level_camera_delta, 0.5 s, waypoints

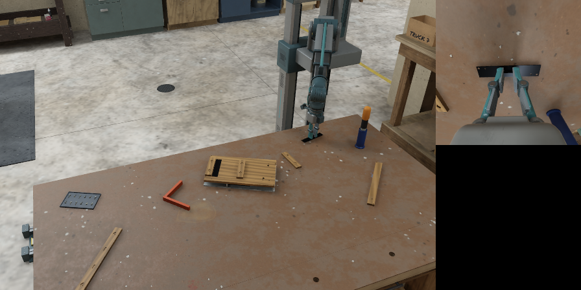R 462 1182 1811, -1 100 0, 84 1 54, 17. Base. Camera 1209, -1 56 83, 100 2 0

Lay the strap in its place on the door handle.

R611478627500500500492 B500500500
